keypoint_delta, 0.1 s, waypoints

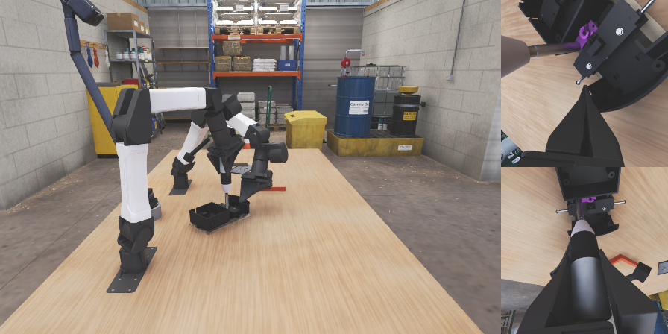R -92 315 967, 24 92 30, -77 -1 64, 36. L -35 430 1007, -19 79 -59, 24 61 75, 0. Camera 498, 0 30 96, 100 1 0

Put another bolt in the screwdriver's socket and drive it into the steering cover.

R499500499494499508510499496 L499498499502502502502502501
